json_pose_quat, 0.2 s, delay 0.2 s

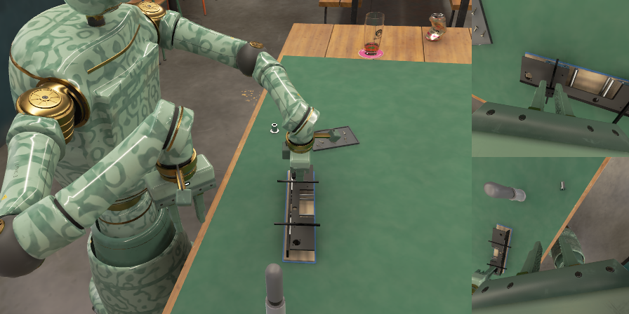R 402 -331 262, 0 0 -100, -74 -67 0, 34. L 545 55 71, -4 21 -98, 15 -97 -21, 18. Base. Camera 692 -845 856, -27 74 -62, 96 27 -9
{"right": {"position": [0.402, -0.331, 0.262], "rotation": [0.000, -0.915, 0.404, -0.001], "gripper": 0.034}, "left": {"position": [0.545, 0.055, 0.071], "rotation": [0.107, -0.991, -0.075, 0.011], "gripper": 0.018}, "base": [0.000, 0.000, 0.000]}

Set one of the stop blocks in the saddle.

{"left": {"position": [0.546, 0.054, 0.064], "rotation": [0.106, -0.991, -0.076, 0.009], "gripper": 0.000}}
